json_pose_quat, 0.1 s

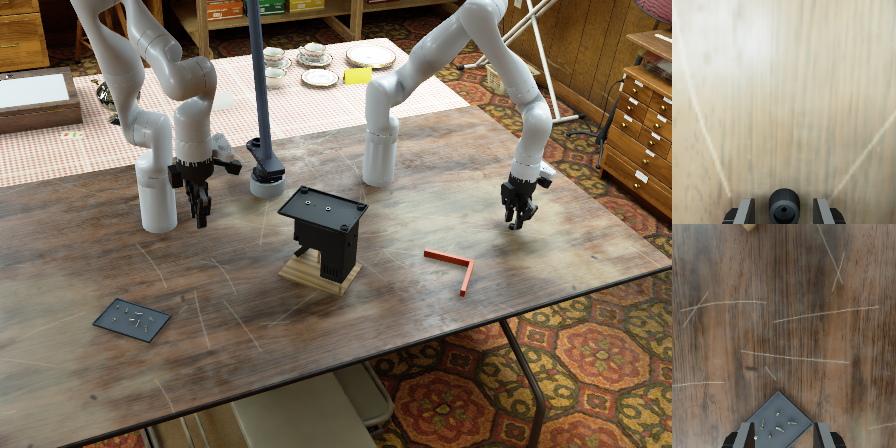R 440 -316 281, 0 0 -100, 100 0 0, 35. L 417 569 32, 0 0 -100, 100 3 0, 34. Camera 1738 -632 1211, -73 36 -58, 41 91 5
{"right": {"position": [0.440, -0.316, 0.281], "rotation": [0.001, -0.707, -0.707, 0.000], "gripper": 0.035}, "left": {"position": [0.417, 0.569, 0.032], "rotation": [0.002, 0.695, 0.719, 0.001], "gripper": 0.034}}

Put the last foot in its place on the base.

{"left": {"gripper": 0.000}}
